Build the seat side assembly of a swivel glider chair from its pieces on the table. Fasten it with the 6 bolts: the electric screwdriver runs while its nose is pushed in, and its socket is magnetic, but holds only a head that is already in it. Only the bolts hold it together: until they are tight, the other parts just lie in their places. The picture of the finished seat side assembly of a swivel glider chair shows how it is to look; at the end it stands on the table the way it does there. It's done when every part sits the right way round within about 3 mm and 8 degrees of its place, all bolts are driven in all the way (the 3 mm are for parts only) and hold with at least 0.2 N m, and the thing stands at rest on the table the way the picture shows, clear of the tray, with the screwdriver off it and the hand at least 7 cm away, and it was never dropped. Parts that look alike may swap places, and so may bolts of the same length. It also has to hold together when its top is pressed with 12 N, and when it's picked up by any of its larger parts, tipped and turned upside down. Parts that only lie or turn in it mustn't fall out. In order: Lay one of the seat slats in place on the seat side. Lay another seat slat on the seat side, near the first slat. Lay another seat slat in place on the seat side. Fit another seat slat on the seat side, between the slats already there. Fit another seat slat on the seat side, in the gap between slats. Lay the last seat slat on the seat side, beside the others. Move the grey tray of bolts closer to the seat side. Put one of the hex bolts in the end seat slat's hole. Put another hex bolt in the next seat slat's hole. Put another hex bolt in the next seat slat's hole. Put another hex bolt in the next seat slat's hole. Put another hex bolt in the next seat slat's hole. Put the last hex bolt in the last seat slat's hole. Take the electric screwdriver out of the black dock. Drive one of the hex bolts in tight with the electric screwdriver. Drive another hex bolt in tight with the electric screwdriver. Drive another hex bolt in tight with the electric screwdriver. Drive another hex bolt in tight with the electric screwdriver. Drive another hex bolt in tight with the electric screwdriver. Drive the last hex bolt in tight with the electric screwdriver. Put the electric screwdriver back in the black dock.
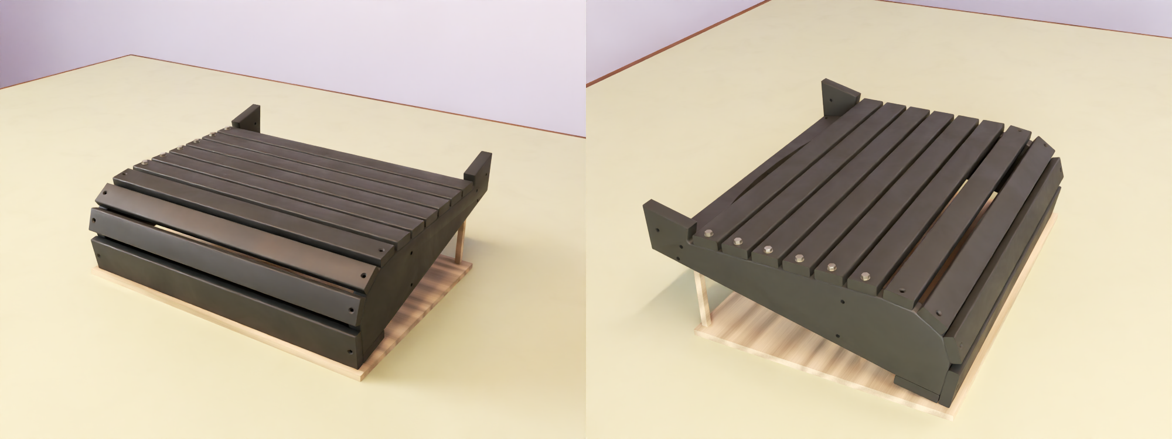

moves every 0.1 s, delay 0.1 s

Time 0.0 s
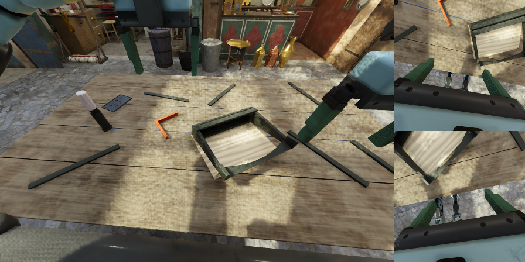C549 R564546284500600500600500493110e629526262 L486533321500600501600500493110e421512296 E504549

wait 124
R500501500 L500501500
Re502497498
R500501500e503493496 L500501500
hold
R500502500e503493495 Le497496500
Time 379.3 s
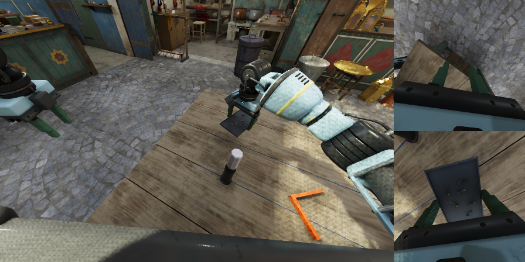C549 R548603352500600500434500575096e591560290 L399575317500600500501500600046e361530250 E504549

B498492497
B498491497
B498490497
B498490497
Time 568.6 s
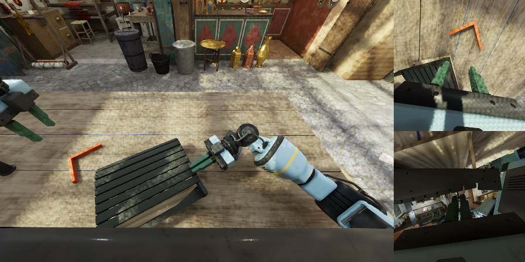C550 R498604295414524454547500412006e601599267 L393573309500600500494500600046e360530240 E500550

hold
hold
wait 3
R500501500500500501500
R500502500499500502500
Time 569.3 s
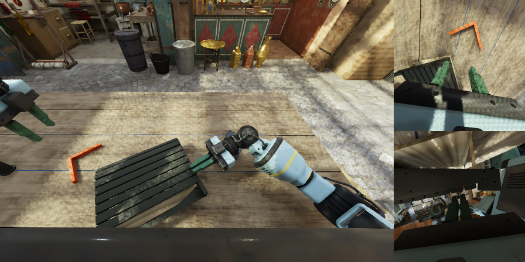C550 R498604295414520454547500412006e600600266 L393573309500600500494500600046e360530240 E500550

R500502500
R500502500
R500502500
R500503500
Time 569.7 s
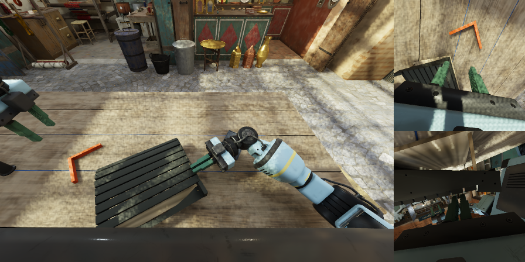C550 R498605295413519454547500412006e600600266 L393573309500600500494500600046e360530240 E500550

R500503500
R500503500
R500504500
R500500500
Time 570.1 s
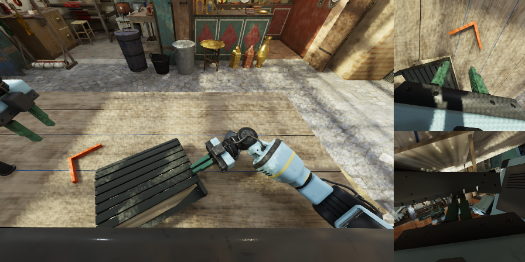C550 R498606295413518454547500412006e600601266 L393573310500600500494500600046e360530240 E500550

hold
hold
hold
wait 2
R500500500500500500514
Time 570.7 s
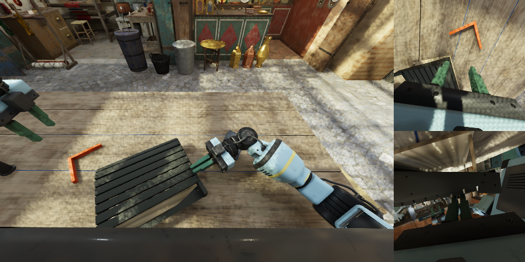C550 R498606295413519454547500412006e600601266 L393573309500600500494500600046e360530240 E500550

R500500500500500500505
hold
hold
hold
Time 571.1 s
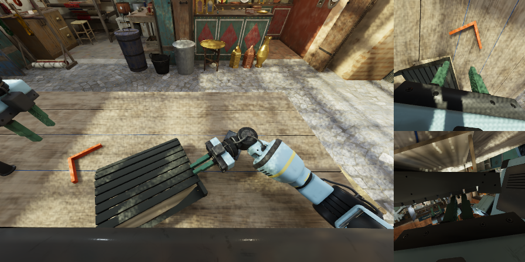C550 R498606295413519454547500412011e600601266 L393573310500600500494500600046e360530240 E500550

hold
hold
hold
hold
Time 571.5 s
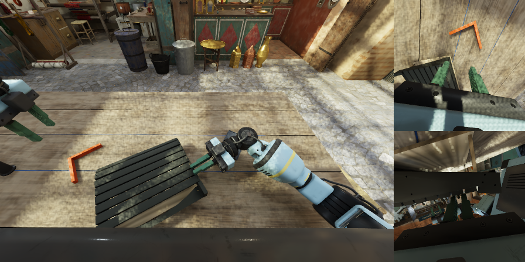C550 R498606295413519454547500412011e600601265 L393573310500600500494500600046e360530240 E500550

hold
hold
hold
hold
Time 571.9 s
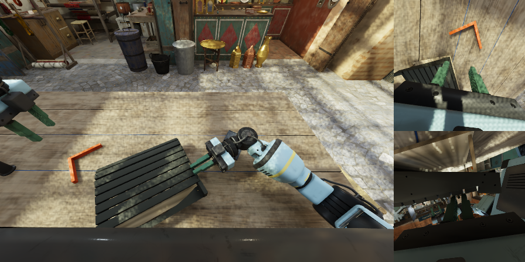C550 R498606295413519454547500412011e600601265 L393573309500600500494500600046e360530240 E500550

hold
hold
hold
hold
